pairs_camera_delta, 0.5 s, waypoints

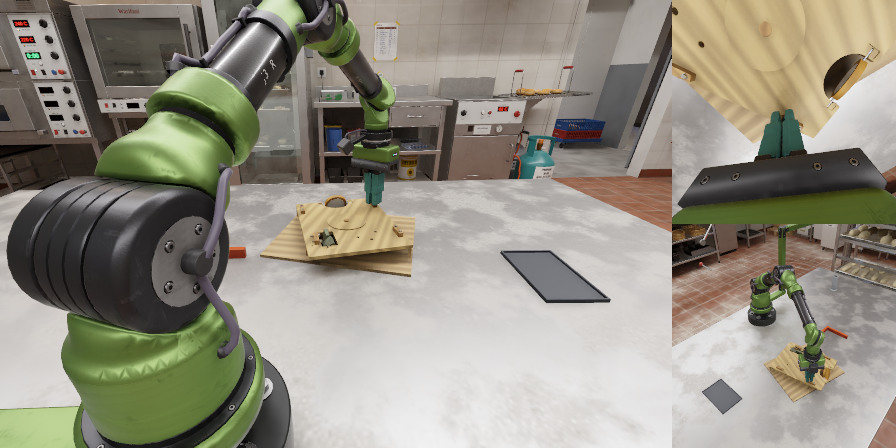R 88 -60 724, 2 90 43, -77 -26 58, 6. Camera 314, -1 -90 -43

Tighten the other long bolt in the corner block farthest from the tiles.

position x=-3 y=-1 z=+5 rotation rx=+0.7 ry=+41.2 rz=+19.4 grip=-2
